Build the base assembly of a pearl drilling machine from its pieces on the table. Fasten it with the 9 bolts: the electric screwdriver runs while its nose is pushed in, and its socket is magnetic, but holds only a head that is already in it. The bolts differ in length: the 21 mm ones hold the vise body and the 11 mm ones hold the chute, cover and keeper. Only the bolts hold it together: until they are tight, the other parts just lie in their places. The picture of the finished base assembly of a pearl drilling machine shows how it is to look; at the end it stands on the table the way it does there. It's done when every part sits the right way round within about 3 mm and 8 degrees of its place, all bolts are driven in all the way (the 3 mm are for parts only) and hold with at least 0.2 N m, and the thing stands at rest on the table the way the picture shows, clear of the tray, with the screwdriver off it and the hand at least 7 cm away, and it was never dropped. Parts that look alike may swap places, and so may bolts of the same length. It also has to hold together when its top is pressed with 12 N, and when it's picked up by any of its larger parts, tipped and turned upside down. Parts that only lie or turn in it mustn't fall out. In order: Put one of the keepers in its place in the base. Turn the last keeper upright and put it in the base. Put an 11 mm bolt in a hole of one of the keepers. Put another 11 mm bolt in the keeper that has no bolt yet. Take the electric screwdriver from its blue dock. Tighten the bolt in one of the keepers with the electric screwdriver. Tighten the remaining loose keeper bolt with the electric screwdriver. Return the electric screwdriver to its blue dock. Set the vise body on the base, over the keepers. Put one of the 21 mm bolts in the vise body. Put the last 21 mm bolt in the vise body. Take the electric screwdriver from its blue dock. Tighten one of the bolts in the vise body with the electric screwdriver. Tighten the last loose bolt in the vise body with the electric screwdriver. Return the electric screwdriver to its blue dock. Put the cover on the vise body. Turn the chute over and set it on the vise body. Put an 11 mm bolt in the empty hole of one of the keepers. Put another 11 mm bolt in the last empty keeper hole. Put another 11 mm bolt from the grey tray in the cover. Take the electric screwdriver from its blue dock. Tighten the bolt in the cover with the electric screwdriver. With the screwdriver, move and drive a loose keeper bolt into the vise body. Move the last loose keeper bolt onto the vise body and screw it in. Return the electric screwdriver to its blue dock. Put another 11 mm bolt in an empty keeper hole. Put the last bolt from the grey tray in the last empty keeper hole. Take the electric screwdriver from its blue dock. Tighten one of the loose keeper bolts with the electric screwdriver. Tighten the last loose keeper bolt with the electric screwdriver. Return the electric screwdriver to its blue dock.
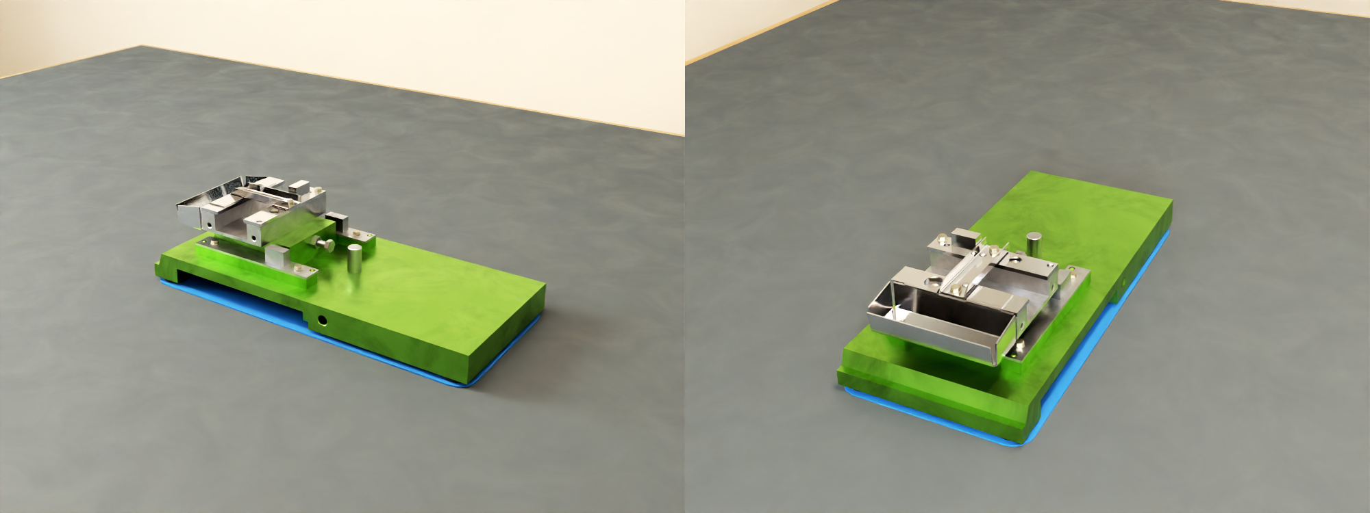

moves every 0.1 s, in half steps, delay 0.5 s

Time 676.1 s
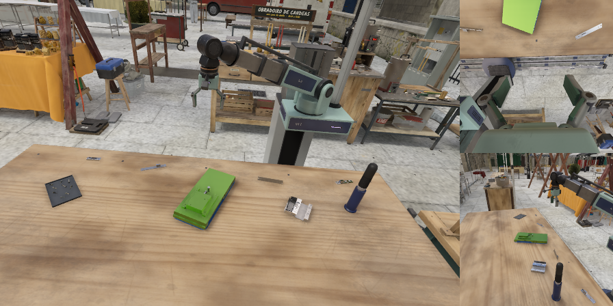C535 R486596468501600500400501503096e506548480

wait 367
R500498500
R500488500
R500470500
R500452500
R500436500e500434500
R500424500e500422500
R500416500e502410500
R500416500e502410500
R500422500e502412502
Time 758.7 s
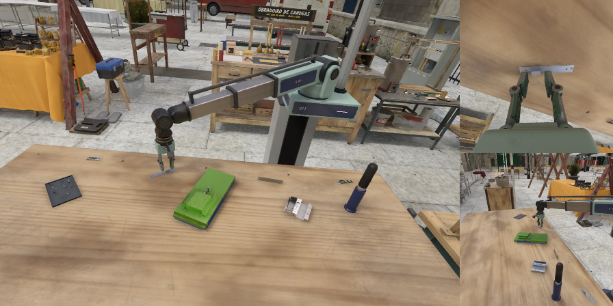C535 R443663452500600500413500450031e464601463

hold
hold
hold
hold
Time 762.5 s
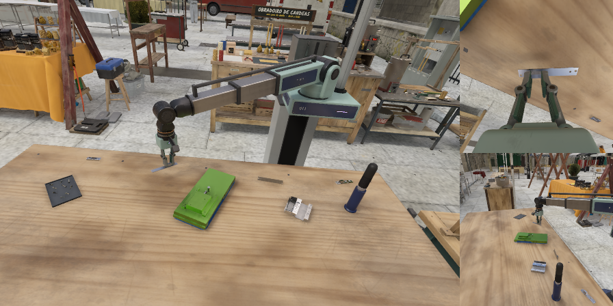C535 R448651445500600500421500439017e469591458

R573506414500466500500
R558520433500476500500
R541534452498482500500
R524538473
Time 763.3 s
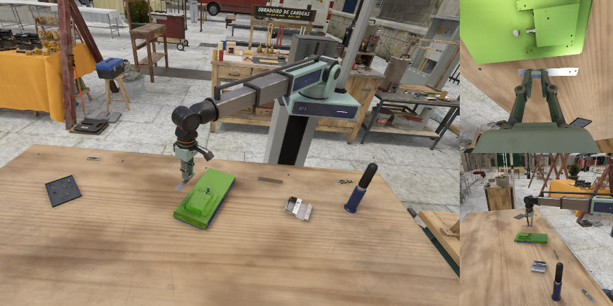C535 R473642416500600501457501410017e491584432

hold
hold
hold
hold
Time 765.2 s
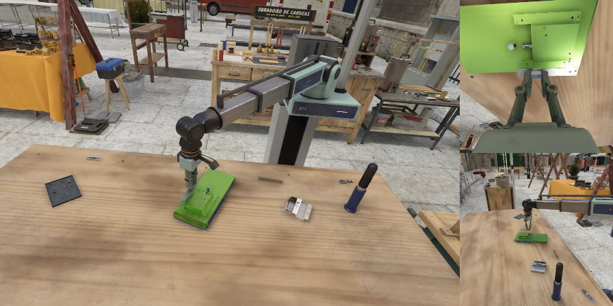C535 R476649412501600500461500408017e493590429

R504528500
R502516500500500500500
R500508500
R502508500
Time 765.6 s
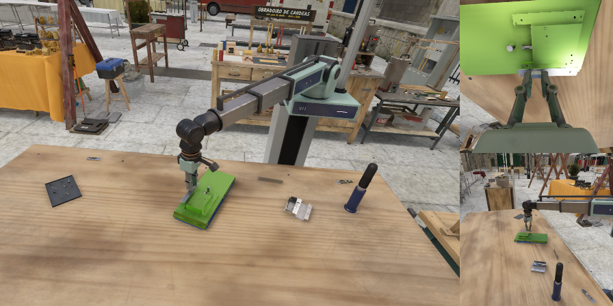C535 R476652412501600500461500408017e494592429

hold
R502506502
hold
hold
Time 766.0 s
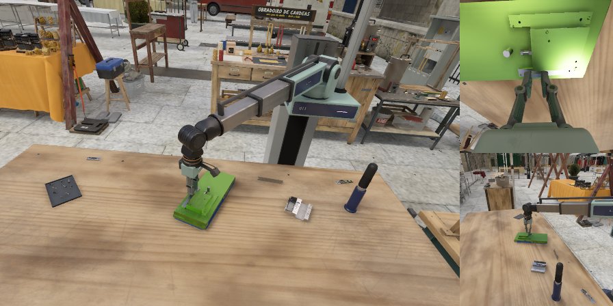C535 R477656412500600500462500408017e495597429

R500506504
R498506504
hold
R496506502
hold
R498506500
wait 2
R500506500
hold
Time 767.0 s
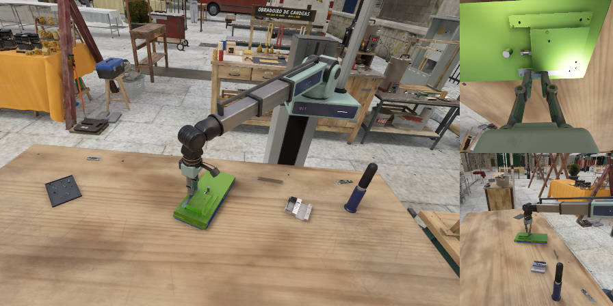C535 R477656412500600500462500408017e494597429

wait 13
R500506498
hold
hold
hold
R502506500
hold
R502506502
hold
R500506504
hold
R498506504
R496506504
hold
R494506502
R494506500
R494506498
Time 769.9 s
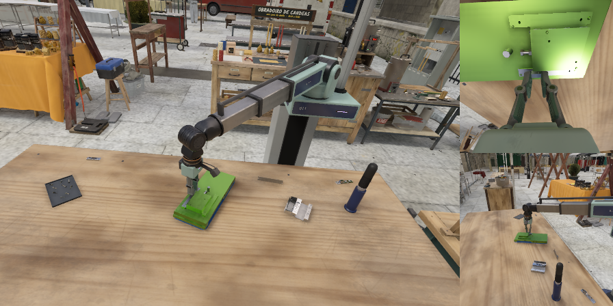C535 R477656412500600500462500408017e494597429

R496506496
R496506494
R498506494
R500506496
R502508496
R502508498
R504508500
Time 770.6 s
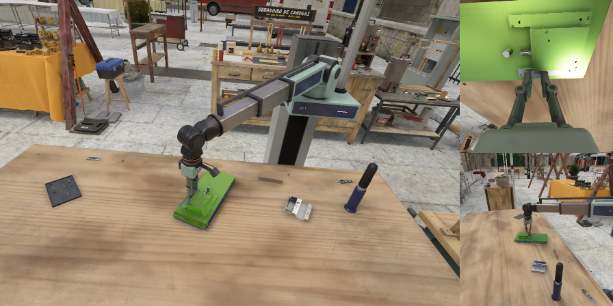C535 R476656412501600500462500408017e494597429

R504508502
R504508504
R502506506
hold
R500506506
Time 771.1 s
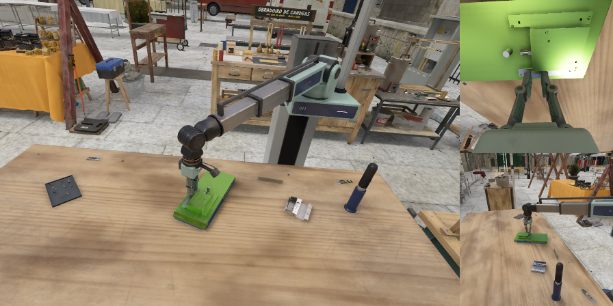C535 R476656412500600500462500408017e494597428

R498506506
R496506504
R494506502
hold
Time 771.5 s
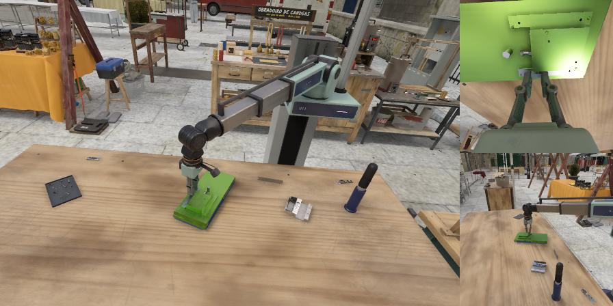C535 R477656412500600500462500408017e495597429

R496506500
R498506498
hold
hold
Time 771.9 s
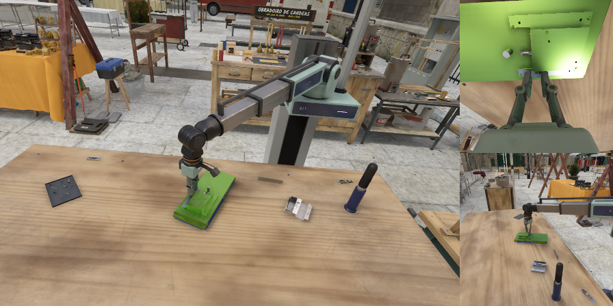C535 R477656412500600499462500408017e494597429

R500506500
hold
hold
hold
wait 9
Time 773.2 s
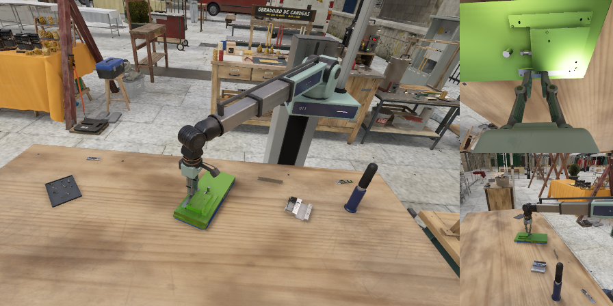C535 R477656412500600500462500408017e494597429

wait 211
R500502500
R500500502500500500514
R500498502500500500510
hold
hold
R500496500
R500488500
R502472500
R510454507
R525442516
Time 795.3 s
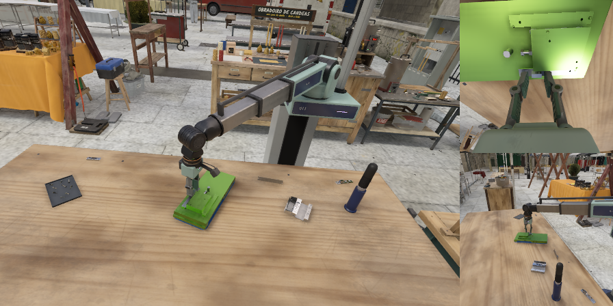C535 R477656412500600500462500408026e495596429

R558452535
R591472553
R616496567
R624512573
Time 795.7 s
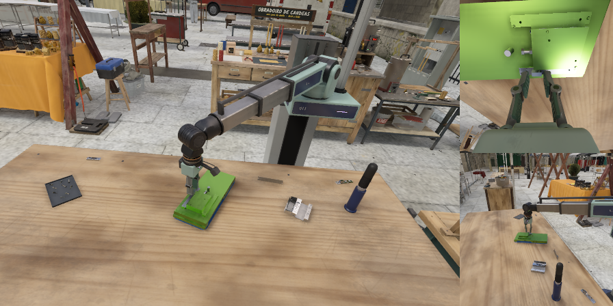C535 R477655412500600500462500408027e495595429

R616518569
R605518562
R589516553
R576512545
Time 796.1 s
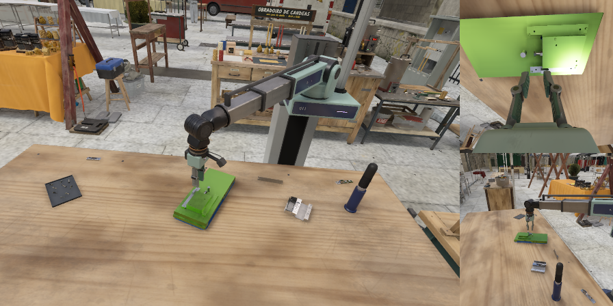C535 R484647416500600500462500408027e502588434

R558508533
R541504524
hold
R510502509
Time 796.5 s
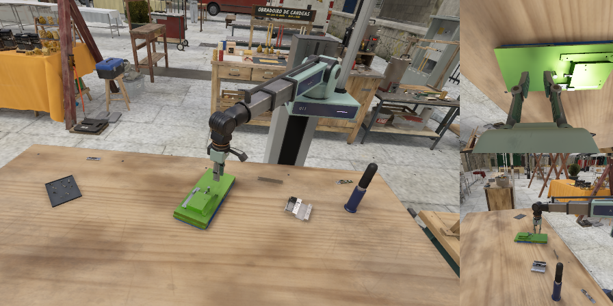C535 R502649427500600500462500408027e520590445

hold
hold
R500500500
hold
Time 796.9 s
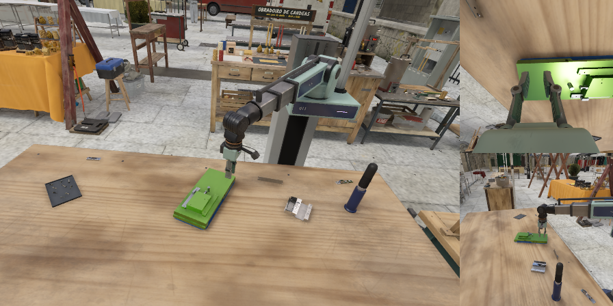C535 R513650433500600500462500408027e530591451

hold
B500501500
B500510500
B500525500
B500540500
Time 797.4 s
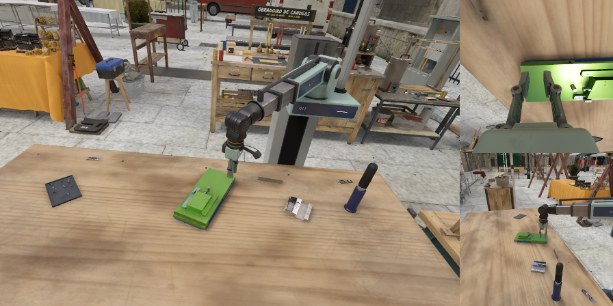C535 R514651434500600500462500408027e531591452

B501549501
B501549501
B500541500
B500525500
hold
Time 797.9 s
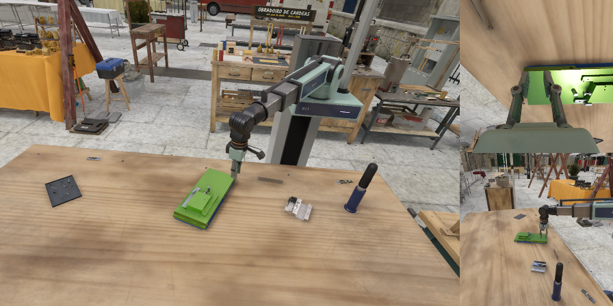C535 R520651434500600500462500408027e535591452

hold
hold
hold
hold
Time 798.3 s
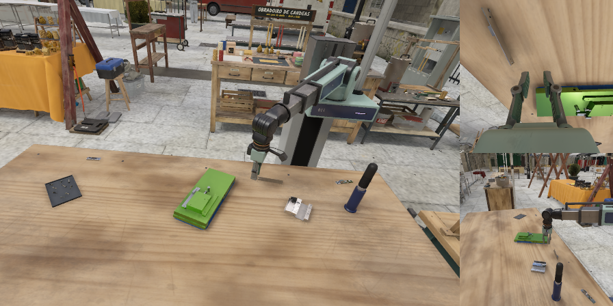C535 R540650433500600500462500408027e555591451

hold
hold
hold
hold
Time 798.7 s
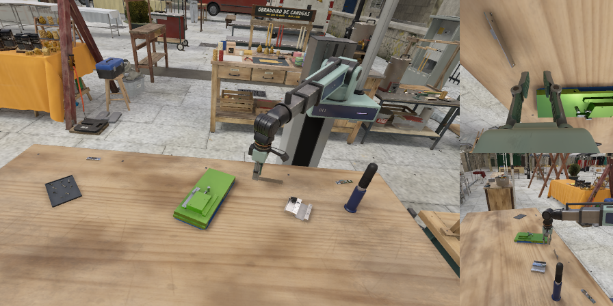C535 R540651433500600500462500407027e557591451

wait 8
R502500500500502500500
R508500504500508500500
R517502509500518500504
R527506514500532500500
R535508518500548500500
R541510520500564500500
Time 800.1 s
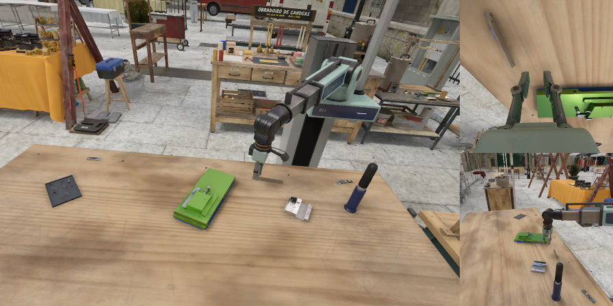C535 R540651433500600500462500407027e557591451

R545510521500578500500
R549510521500586500500
R549508523500592500500
R549510523500592500500
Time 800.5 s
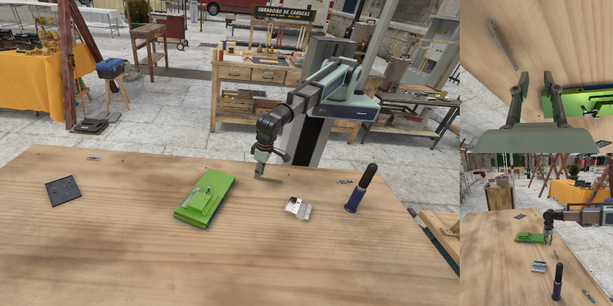C535 R543651434500600500452500412032e559591452

R547510523500590500500
R543512523498584500500
R541512520498576500500
R539510520500564498500
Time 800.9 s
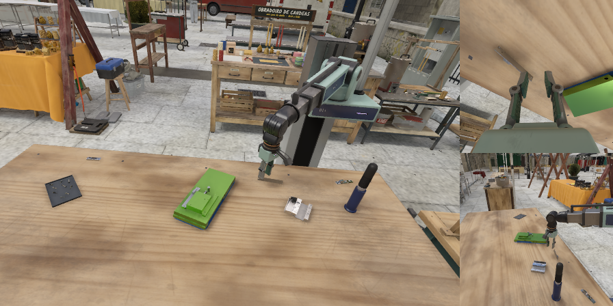C535 R550653438500600500421500439031e565592456

R535508518500552498500
R529506514500540498500
R523504511500528500500
R516502507500516500500
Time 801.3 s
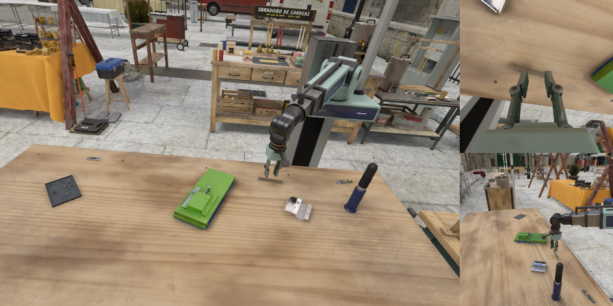C535 R557654441500600500401500483031e572593459

hold
hold
R500500500
hold
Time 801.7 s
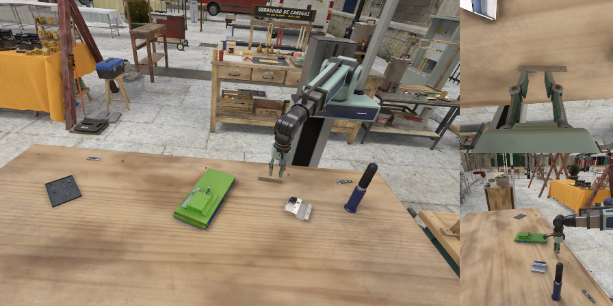C535 R563656444500600500401500514031e578594463

hold
hold
hold
hold
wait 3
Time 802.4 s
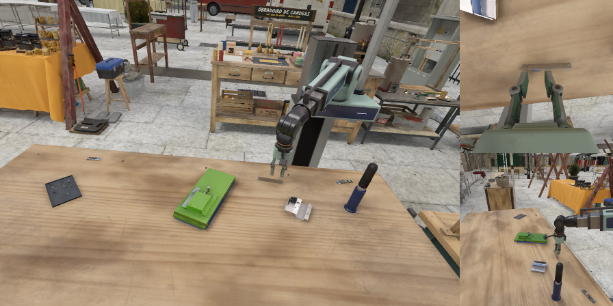C535 R564656444500600500401500517031e579594463

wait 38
R500502504498500500500
R501504512496500502500
R504508526490500501500
R508520543480500503500
R509530545476500503500
R507542524480500503500
R502544498
R499540482
R497528482
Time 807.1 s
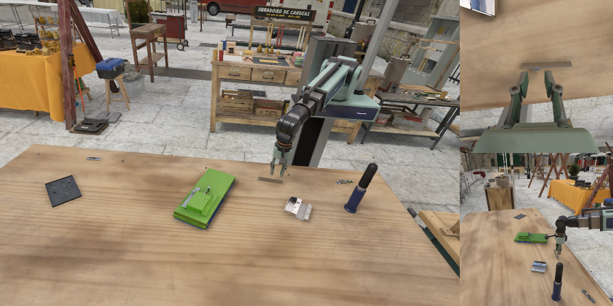C535 R565657447500600497401500517031e580595466

hold
R498506496
hold
R500502500500500500469
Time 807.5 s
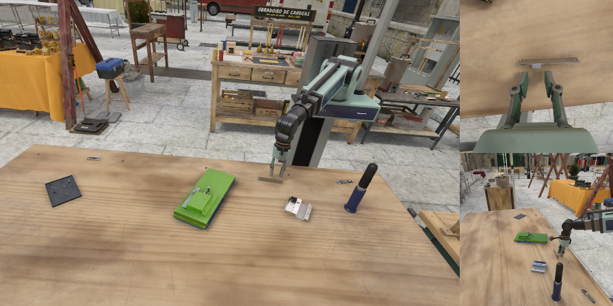C535 R565663450498599487401501517031e582599476

hold
hold
hold
hold
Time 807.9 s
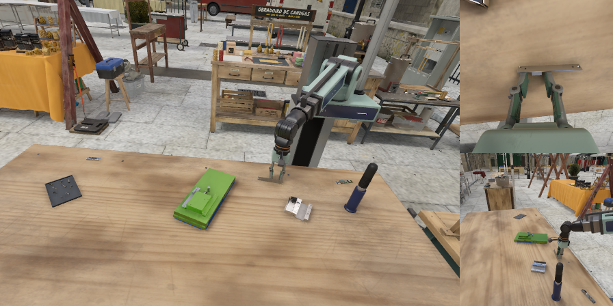C535 R565666448498599486401501517031e582602474

hold
hold
hold
hold
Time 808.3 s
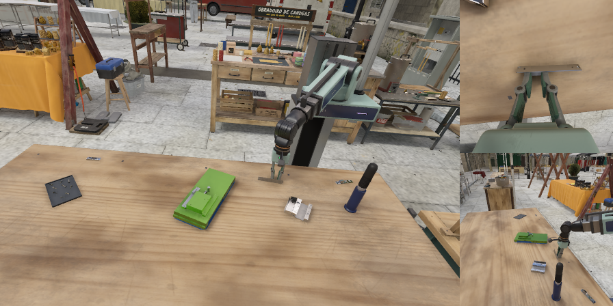C535 R565666448498599486401500517017e582602474

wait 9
R500498500500498500500
R500492500500496500500
R500486500502490500500
R500486500508478500500
R500490500514464501500
R498496500524450501500
R498498500536440502500
R498500502546436507500
R498500500553436511500
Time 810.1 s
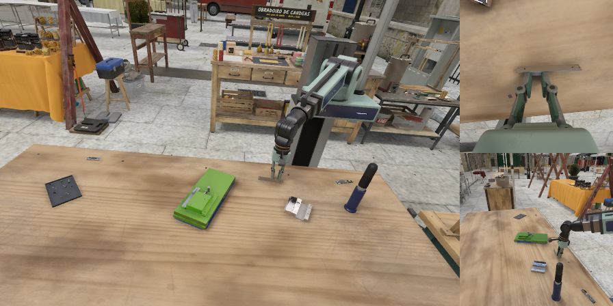C535 R565664448499599487401500514017e582602474

R498498502557440517500
R496496502559442524500
R494496502558446531500
R494496502558448535500
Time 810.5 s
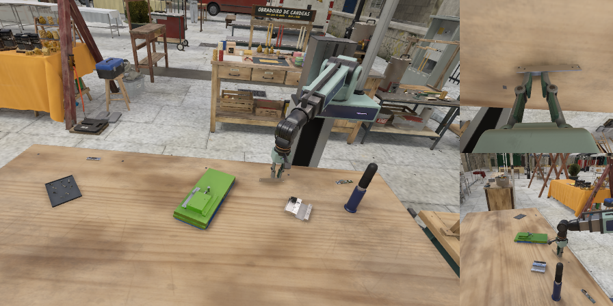C535 R565664448499600500401500487017e580601468

R494496500558452541500
R494496500555454545500
R494496498553456549500
R494494498549460551500
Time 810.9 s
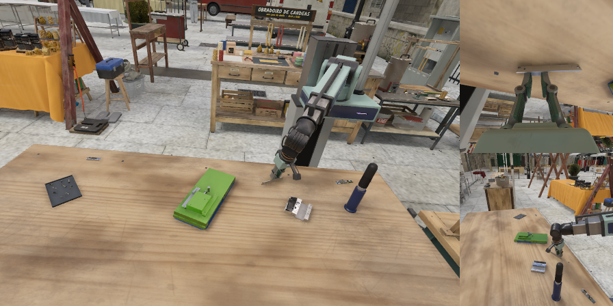C535 R565664449485595528411500454017e584603455

R496494498543464551500
R498496498535470546500
R498496498528474540500
R498500498520480531500
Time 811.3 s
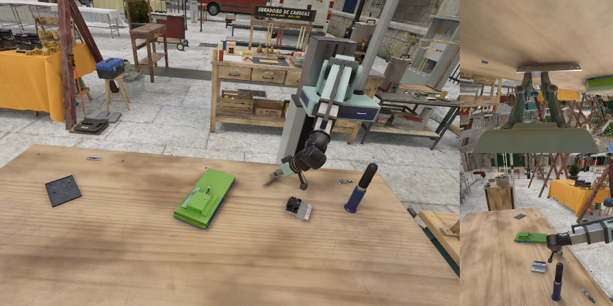C535 R563663449452573549429500430017e600614443

R498508498513488521500
R500514500507494510500
R500512500
R500508500
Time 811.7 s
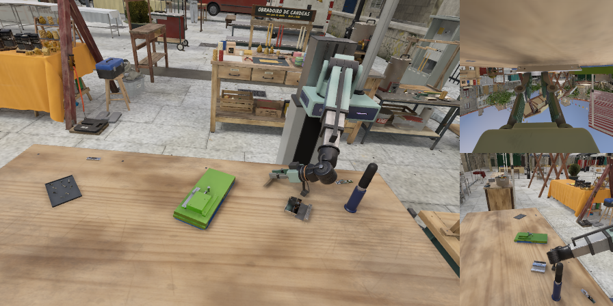C535 R563663449429549551441500419017e609624441

hold
hold
hold
hold
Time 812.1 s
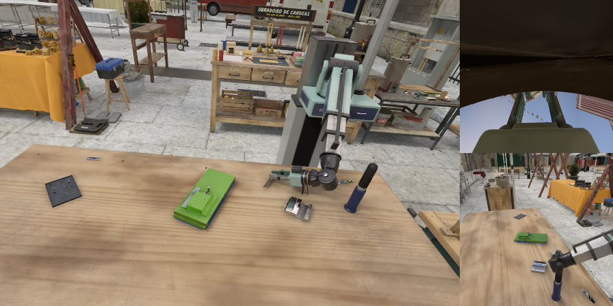C535 R563664449421536549447500415017e614632442

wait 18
R500502500500500500514
R500502500500500500510
hold
hold
R500498500
R498488500500500498500
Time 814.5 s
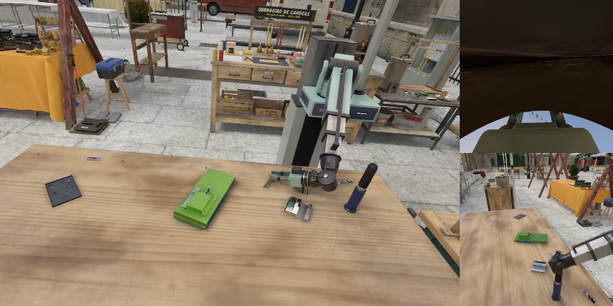C535 R563664449421536549447500415017e614633442

R498478500498500496500
R500474498491500483500
R500478498480500469504
R502484498471500452500
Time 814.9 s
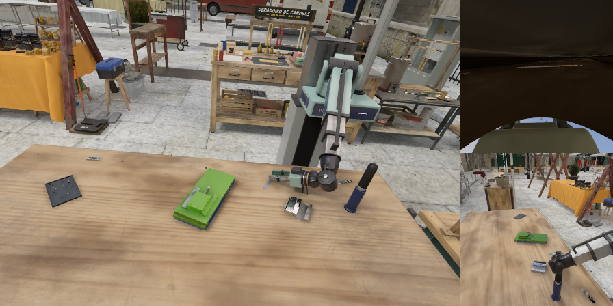C535 R563665449421536549447500415027e614633442

R504488498461500440500
R506490496458500431500
R506490494454500427500
R508490494454498425500
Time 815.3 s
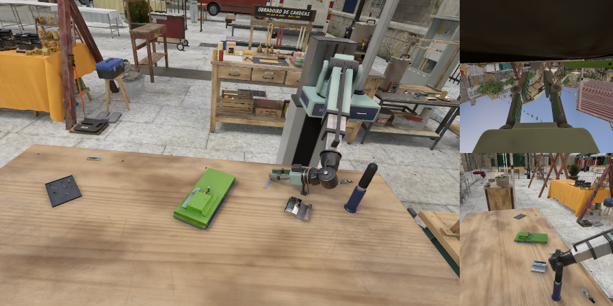C535 R563662448422540548447500415027e613630442

R510488495454498427500
R510488495458498433500
R510488493461500440500
R508488492467500450500
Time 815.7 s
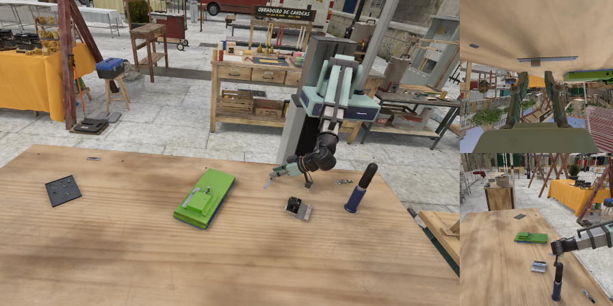C535 R563660448441571538447501415031e607613447

R506488494472500458500
R506490498480500469500
R504492500485500477500
hold
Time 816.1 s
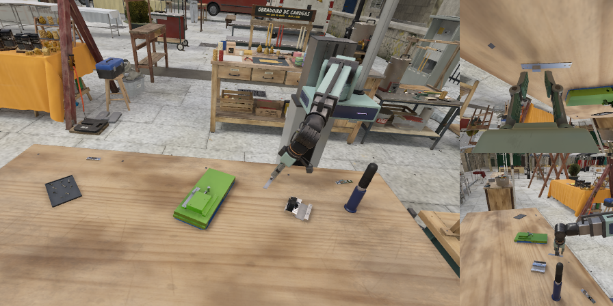C535 R565658448474595517448501415031e594599457

hold
hold
hold
hold
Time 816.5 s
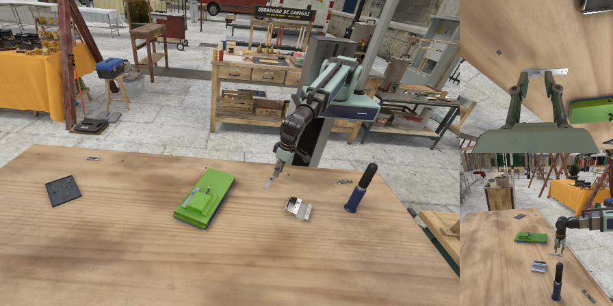C535 R566656447496600502448500415031e583595464

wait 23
R500502500
R494510504
R488524507
R483540511
R483550509
R488548507
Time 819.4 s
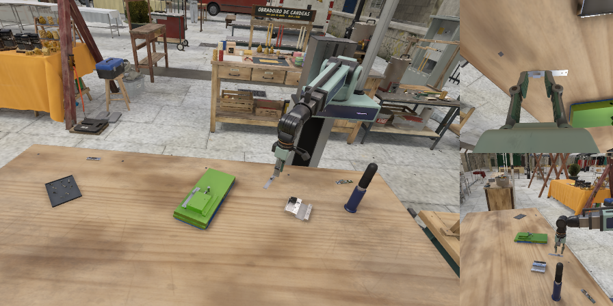C535 R566656447500600500447500415031e581594466

R494538504
R498522502
R500510500
hold
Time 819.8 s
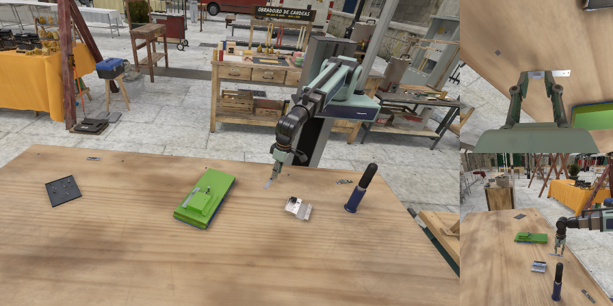C535 R564660448500600500448500415031e580597467

R500502500500500498469
hold
R500500500
hold
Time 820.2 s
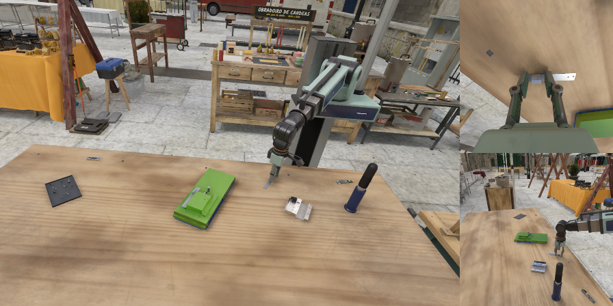C535 R563665449500600500447500415031e578602467

hold
hold
hold
hold
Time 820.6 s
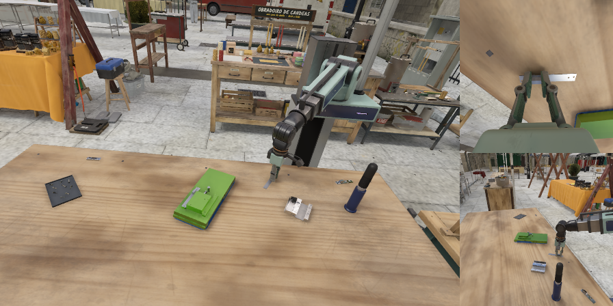C535 R563666449501600499447500415017e578602467

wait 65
R500490500
R500478500
R492460496
R481444487
R456436469500498500500
R433434452500496500500
R410440437500494500500
R394446426500492500500
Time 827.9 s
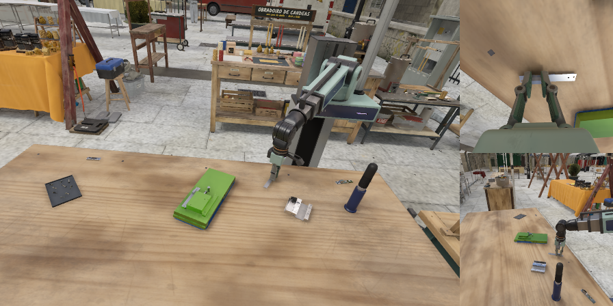C535 R563664449501600500447500415017e578601467

R388456421500492500500
R389464417500492500500
R389472417500490502500
R387476417500490502500
